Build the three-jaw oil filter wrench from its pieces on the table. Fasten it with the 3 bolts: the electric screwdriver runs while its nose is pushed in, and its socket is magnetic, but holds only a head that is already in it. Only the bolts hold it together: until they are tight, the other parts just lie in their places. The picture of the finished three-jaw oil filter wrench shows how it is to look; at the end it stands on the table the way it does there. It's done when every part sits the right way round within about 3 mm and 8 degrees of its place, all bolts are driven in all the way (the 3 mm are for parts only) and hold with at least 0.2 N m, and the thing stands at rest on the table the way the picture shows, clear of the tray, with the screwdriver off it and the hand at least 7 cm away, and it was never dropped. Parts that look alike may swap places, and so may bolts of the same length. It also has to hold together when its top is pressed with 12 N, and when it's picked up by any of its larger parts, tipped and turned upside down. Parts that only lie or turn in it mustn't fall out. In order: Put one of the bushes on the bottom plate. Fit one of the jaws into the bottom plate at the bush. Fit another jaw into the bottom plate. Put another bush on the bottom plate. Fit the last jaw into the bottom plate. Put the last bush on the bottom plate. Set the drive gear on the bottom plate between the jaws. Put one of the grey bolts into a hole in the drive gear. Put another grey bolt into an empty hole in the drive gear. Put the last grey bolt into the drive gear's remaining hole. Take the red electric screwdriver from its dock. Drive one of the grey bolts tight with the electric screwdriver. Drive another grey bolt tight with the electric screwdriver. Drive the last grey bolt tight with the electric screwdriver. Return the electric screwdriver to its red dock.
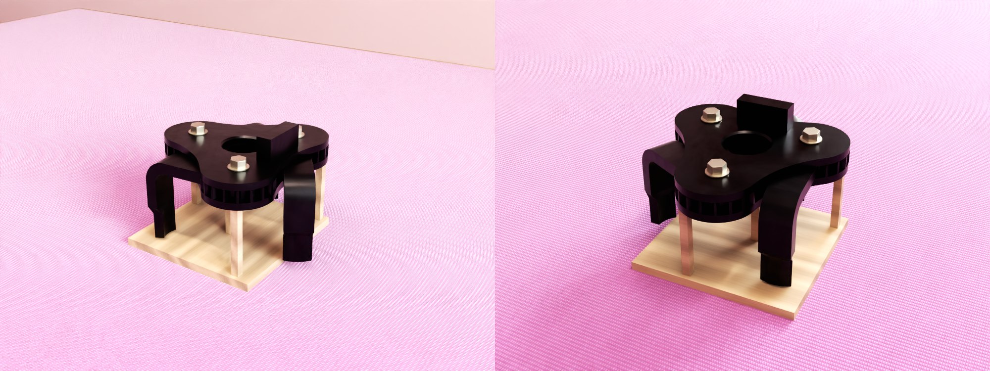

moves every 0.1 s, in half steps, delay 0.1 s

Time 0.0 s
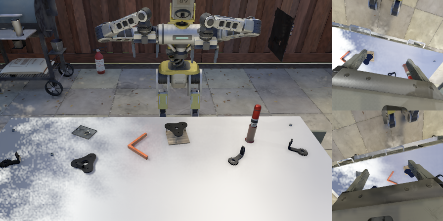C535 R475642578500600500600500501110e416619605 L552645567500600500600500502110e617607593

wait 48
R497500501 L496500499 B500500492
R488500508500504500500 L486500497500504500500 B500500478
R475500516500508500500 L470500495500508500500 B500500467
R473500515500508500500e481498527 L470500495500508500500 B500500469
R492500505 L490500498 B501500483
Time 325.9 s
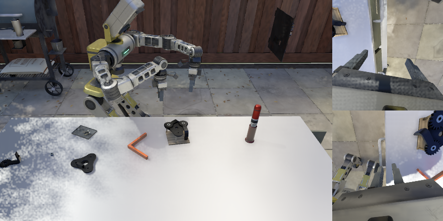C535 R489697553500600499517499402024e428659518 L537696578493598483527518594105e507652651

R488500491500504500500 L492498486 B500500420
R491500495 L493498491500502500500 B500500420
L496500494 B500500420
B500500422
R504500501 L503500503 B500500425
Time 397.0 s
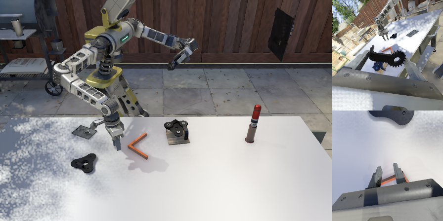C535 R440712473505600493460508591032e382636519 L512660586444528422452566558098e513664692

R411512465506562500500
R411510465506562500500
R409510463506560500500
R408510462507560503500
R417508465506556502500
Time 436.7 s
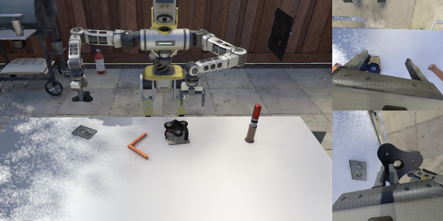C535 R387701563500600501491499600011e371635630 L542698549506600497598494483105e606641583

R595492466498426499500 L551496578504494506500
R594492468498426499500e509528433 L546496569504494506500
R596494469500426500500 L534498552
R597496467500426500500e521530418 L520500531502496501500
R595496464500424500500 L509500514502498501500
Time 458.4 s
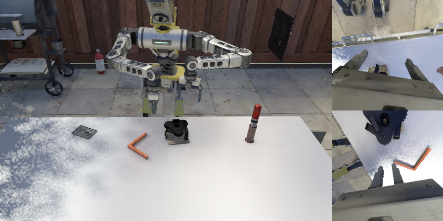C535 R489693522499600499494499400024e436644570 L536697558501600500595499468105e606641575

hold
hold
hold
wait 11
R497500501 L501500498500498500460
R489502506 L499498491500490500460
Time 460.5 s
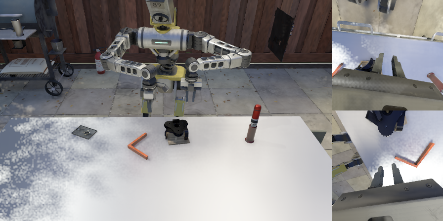C535 R477694528499600499495499400024e418646574 L536696549501600501600499500010e602641571

R407506541 L493518418497424501500
R409506542 L495530425497430501500
R409506540 L496542445500448500500
R413506541 L498548467500466500500
R421506538 L499538487498484499500
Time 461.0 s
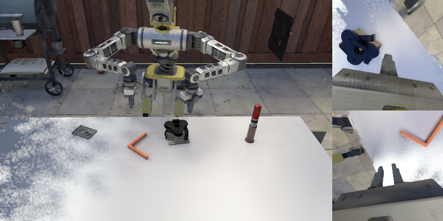C535 R452695539500600499495499400024e395647588 L534704530500600501582499557000e595646566

R434506532502500501500 L500524496
R453506522
R473504513
R489502506
R497500501
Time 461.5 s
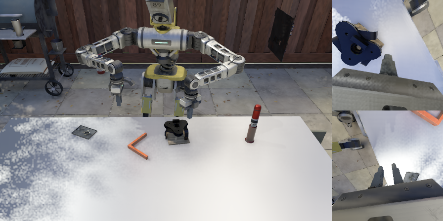C535 R438697546500600499495499400024e387648596 L534708529501600501579499561000e595647566

hold
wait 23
L500502500
L500510500
L498520499499500502500
L497530497e498506499
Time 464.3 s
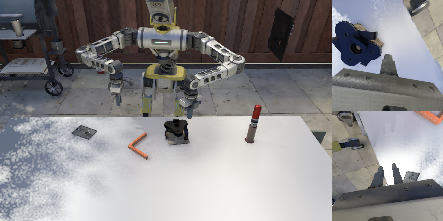C535 R438697546499600499495499400024e387648596 L534710529501600500579499561000e595648566

L495538496499500502500
L491530495
L490516492
L490504492
L490500492
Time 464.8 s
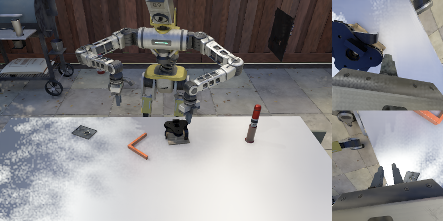C535 R438697546499600499495499400024e387648596 L532717528500600500579500561000e593650565

hold
hold
hold
hold
L497500497
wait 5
L502496501
L509492505
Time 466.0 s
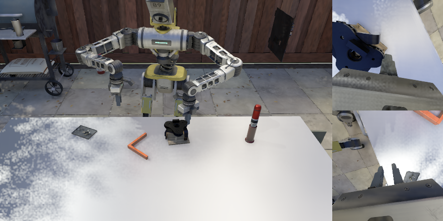C535 R438697546499600500495499400024e387648596 L531716527500600500580500561000e592650565

L512474502499498502500
L507454494500496500500
L503458465500484500500
L502476434500470500500
L494490416500458500500
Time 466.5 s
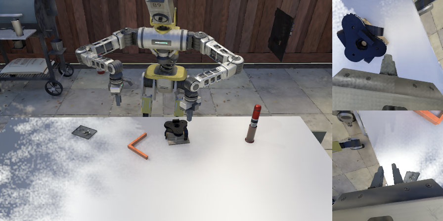C535 R438697546499600499495499400024e387648596 L533708520499600500571501570000e591647564

L482496409500452500500
L461498414500450500500
L439500425500450500500
L429510440498456499500
L433522452498462499500
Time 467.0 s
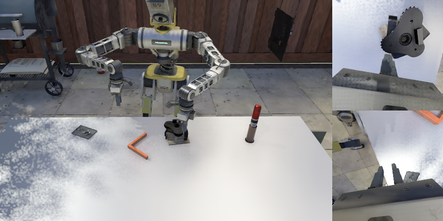C535 R438697546499600499495499400024e387648596 L521708499499600500534500594000e567648554

L456536470498476499500
L481544488498490499500
L497534501
R500500500 L503516510
L503504514
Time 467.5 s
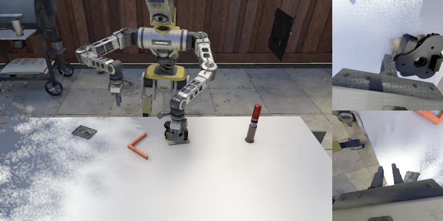C535 R438697546499600499495499400024e387648596 L516716496500600500523500597000e558651554

L503500514
hold
hold
hold
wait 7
L498498499
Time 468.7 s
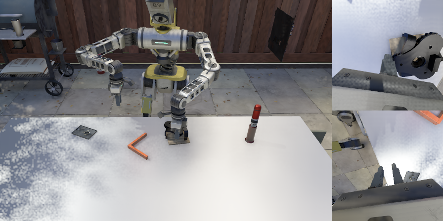C535 R438697546499600500495500400024e387648596 L516716497499600499523501597000e561651554

L497490492
L492470493
L487452501
L464460520
L441480537500498500500
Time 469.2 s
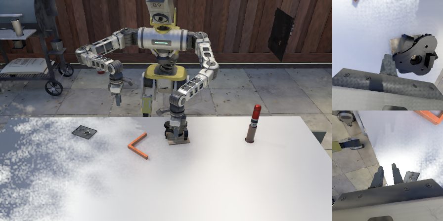C535 R438697546499600500495499400024e387648596 L513709497499600499523501597000e558648553

L430496559500496500500
L434500575
L450508584502498501500
L466518581502498501500
L483534554
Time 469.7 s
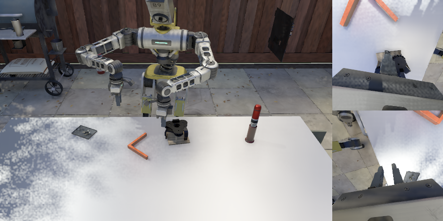C535 R438697546499600500495499400024e387648596 L497709515500600499520501598000e559649553

L496544520
L506534502
L511516500
L513504499
L511502498
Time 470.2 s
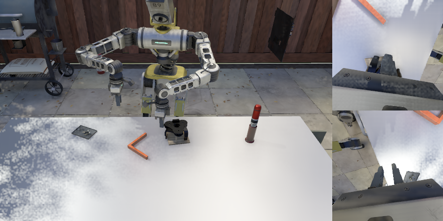C535 R438697546499600500495499400024e387648596 L497716520499600500520501598000e561653554

L510500497500498500500
hold
hold
hold
hold
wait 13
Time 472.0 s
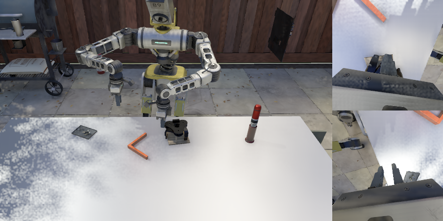C535 R438697546499600500495499400024e387648596 L498716520499600500520501598000e562653554

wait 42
L502500501
L495498502
L490488503
L491472501
L496460500
L500452500
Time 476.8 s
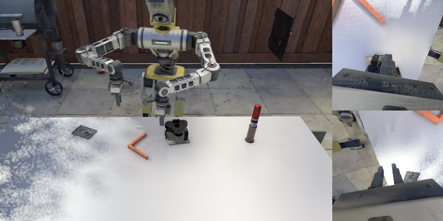C535 R438697546499600500495499400024e387648596 L497711520499600499519501598000e561650554

L500448500
L498444499
L499450502
L499464502
L500480500
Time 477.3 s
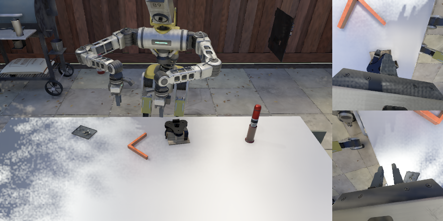C535 R438697546499600500495499400024e387648596 L497698521499600499519501598000e561644553

L500492500
hold
hold
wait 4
B500500503
R508500495500498500500 L509500499500498500500 B500500514
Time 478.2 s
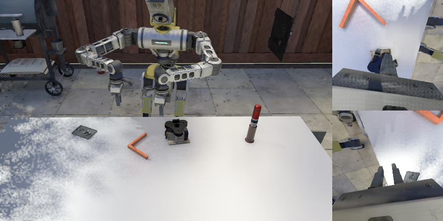C535 R438697546499600499495499400024e387648596 L497697521499600500519501598000e562644553

R525500486500494500500 L528500500500494500500 B500500532
R541500477500488500500 L549500500500490500500 B500500546
R544500481500488500500 L552500503500488500500 B500500550
R528500489500494500500 L533500504 B500500543
R497500501500500500500 L497500501500500500500 B500500527
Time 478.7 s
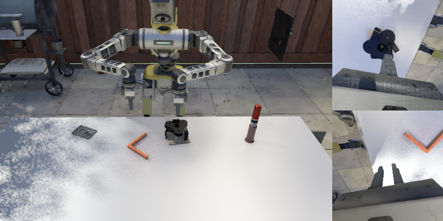C535 R462697535500600500516500401024e403648574 L524697523500600499498501600000e584644567

R468500511500506500500 L464500494500508500500
R451500515500512500500 L448500490500512500500
R458500514500512500500 L454498491501510498500
R479500509 L476500495
R494500504 L492500499500502500500
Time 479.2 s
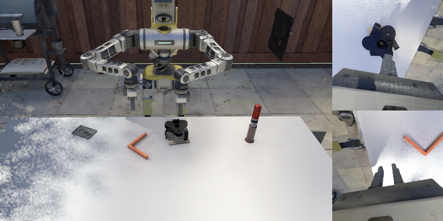C535 R457697537499600500512500401024e398648577 L519697522500600500502500600000e577644565

hold
hold
hold
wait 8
R500500500500500500540
R492502499500500500540
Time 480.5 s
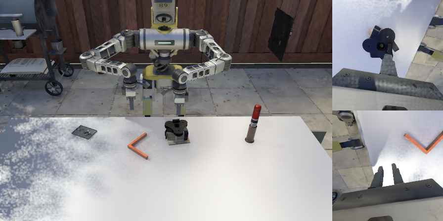C535 R457697537499600500512500401024e398648577 L518697522500600500502500600000e577644565

R482504497500500500540
R462510492501502498526
R443518486500504496500
R427524484500504496500
R415526482500502496500
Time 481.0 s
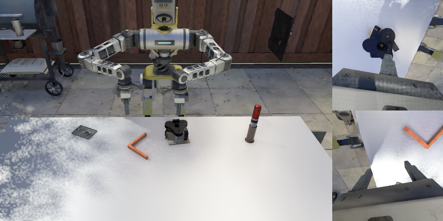C535 R447700535501600500511500401090e391649584 L518697522500600500502500600000e577644565

R409526480500502494500
R407528479500504494500
R408528477500504496500
R408524477500504496500
R407522479500504496500
